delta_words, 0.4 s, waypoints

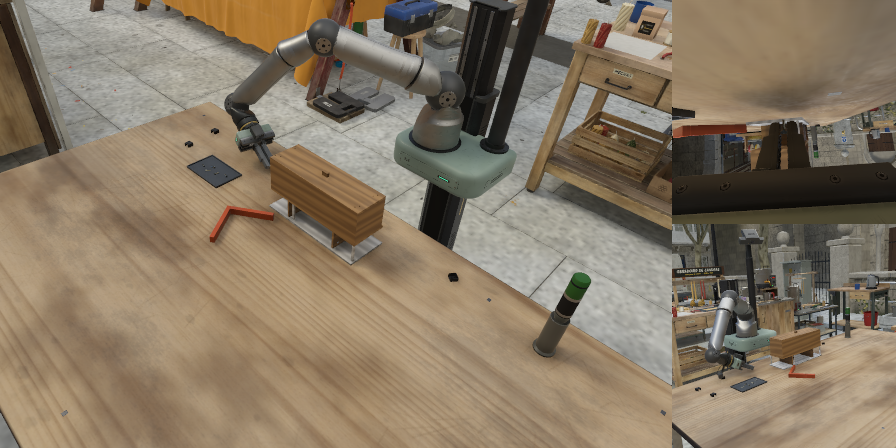R -157 831 1253, 51 48 -71, 81 0 58, 7. Base. Camera 1620, 4 65 76, 100 -6 0

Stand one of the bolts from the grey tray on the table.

R right 2 down 2 tipaway 0 open 1 B500500500
